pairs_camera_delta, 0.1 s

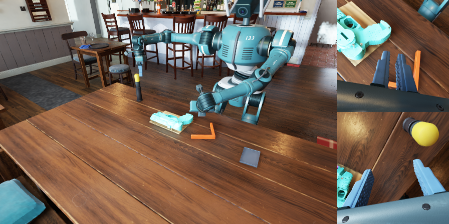R -186 -268 1334, 3 87 50, -11 -49 86, 64. L 158 -9 1012, 0 16 99, 100 4 -1, 12. Base. Camera 1443, -3 -86 -51

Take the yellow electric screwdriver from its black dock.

R: position x=-20 y=-23 z=+29 rotation rx=+0.7 ry=+6.9 rz=+4.0 | L: position x=+0 y=+0 z=+0 | base forward=+0 left=+0 turn_left=+0.0
